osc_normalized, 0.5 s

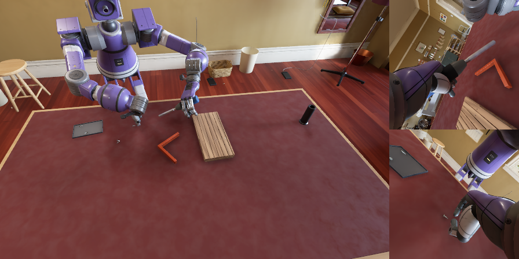R 470 -9 20, 1 0 -100, -100 -10 -1, 2, tips 18 35 106, 18 60 108, 7 44 74, -10 41 66. L 663 234 168, 51 8 -85, -59 75 -29, 0, tips 19 -67 114, 22 -74 125, 5 -42 121, -13 -61 121. Base. Camera 1292 -41 789, -62 28 -73, 40 92 2

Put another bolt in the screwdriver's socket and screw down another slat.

[-0.021, -0.086, -0.134, 0.000, -0.001, 0.043, 0.96, 0.000, 0.000, 0.000, 0.000, 0.000, 0.000, 0.000, 0.000, 0.000, 0.000, 0.000, 0.000, 0.000, 0.000, 0.000, 0.000, 0.000, 0.000, 1.00, 0.000, 0.000, 0.000, 0.000, 0.000, 0.000, 0.000, 0.000, 0.000, 0.000, 0.000, 0.000, 0.000, 0.000, 0.000]
